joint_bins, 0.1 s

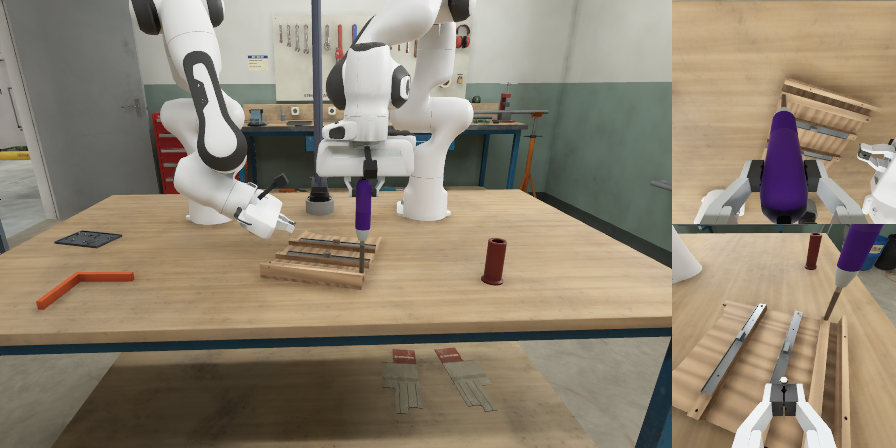R joints -5 20 27 142 97 48 21, 445 -72 865, 0 88 -48, 100 0 0, 2. L joints 13 9 16 126 -2 45 30, 539 96 975, -1 -1 -100, 0 -100 1, 34. Camera 1343 5 1186, -94 4 -33, 4 100 0

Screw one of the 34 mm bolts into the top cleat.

128 128 128 128 128 128 128 0 124 121 129 139 140 117 116 0
